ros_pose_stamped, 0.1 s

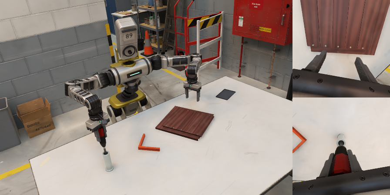R 508 -430 223, 0 0 -100, 31 -95 0, 33. L 400 270 138, 0 0 -100, -96 -29 0, 76. Base. Camera 1517 -684 982, -77 41 -49, 52 85 -11
right_pose: {position: {x: 0.5078, y: -0.4296, z: 0.2230}, orientation: {x: 0.987, y: 0.159, z: 0.002, w: 0.000}}
right_gripper: {position: 0.0325}
left_pose: {position: {x: 0.3996, y: 0.2700, z: 0.1385}, orientation: {x: -0.802, y: 0.597, z: 0.000, w: 0.001}}
left_gripper: {position: 0.0759}
base: {forward: 0.0000, left: 0.0000, turn_left: 0.000}

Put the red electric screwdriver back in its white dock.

right_pose: {position: {x: 0.5082, y: -0.4296, z: 0.1942}, orientation: {x: 0.987, y: 0.159, z: 0.003, w: 0.000}}
right_gripper: {position: 0.0000}
left_pose: {position: {x: 0.3995, y: 0.2702, z: 0.1384}, orientation: {x: -0.802, y: 0.597, z: 0.000, w: 0.001}}
